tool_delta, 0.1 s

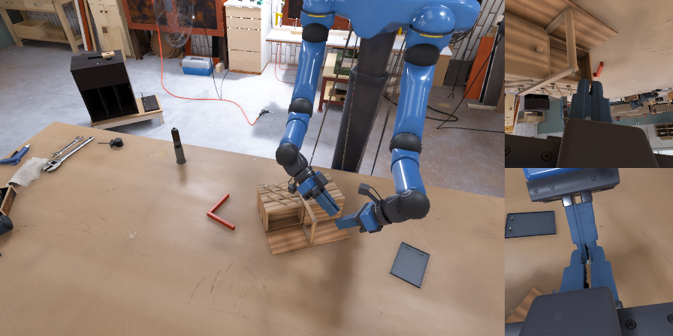R 241 720 610, 61 48 -63, -60 -23 -76, 10. L 266 754 584, -64 71 29, -59 -23 -77, 2. Base. Camera 948, -1 67 75, 100 1 0

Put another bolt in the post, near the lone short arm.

R500500499500500500500 L494502501499498501498
